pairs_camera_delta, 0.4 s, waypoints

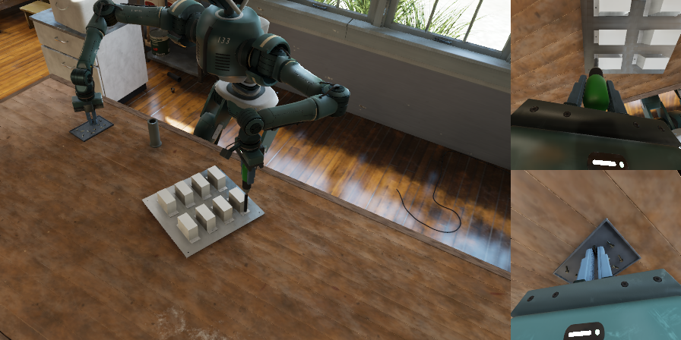R -671 -200 1735, -5 73 68, 93 -20 29, 8. L -24 18 1305, -5 73 69, -42 -64 64, 35. Base. Camera 1091, 5 -73 -68

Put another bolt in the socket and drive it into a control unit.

R: position x=+0 y=+1 z=+1 grip=-8 | L: position x=+0 y=+2 z=+2 rotation rx=-0.2 ry=-0.1 rz=+0.0 grip=-34 | base forward=+0 left=+0 turn_left=+0.0
